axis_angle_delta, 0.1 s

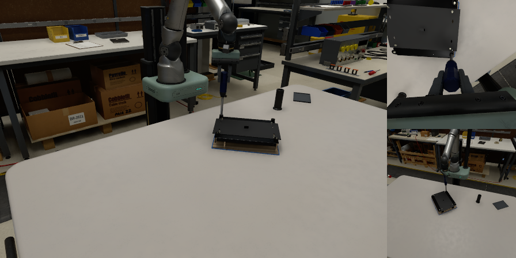R 452 9 231, -1 0 -100, -62 -78 1, 29. Base. Camera 1289 -777 576, -71 53 -46, 60 80 1

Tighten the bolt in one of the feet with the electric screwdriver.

position: 0.0 0.0 -0.3; gripper: 0.0
